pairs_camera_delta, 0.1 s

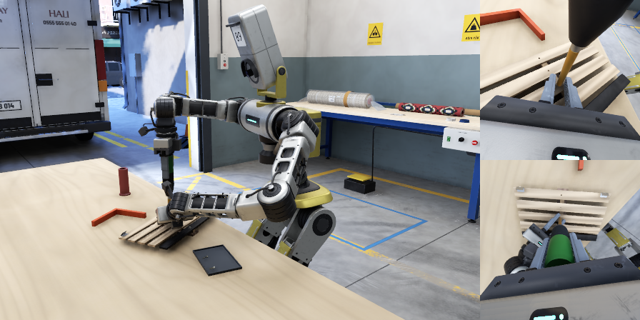R -232 42 1288, 0 97 23, 14 -23 96, 37. L -230 200 1323, -31 35 88, 93 -9 36, 18. Base. Camera 1306, -1 -97 -24

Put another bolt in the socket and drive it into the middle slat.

R: position x=+0 y=+6 z=+1 rotation rx=+0.4 ry=+0.0 rz=+0.0 grip=-37 | L: position x=+1 y=+4 z=+1 rotation rx=-0.3 ry=+0.1 rz=-0.4 | base forward=+0 left=+0 turn_left=+0.0
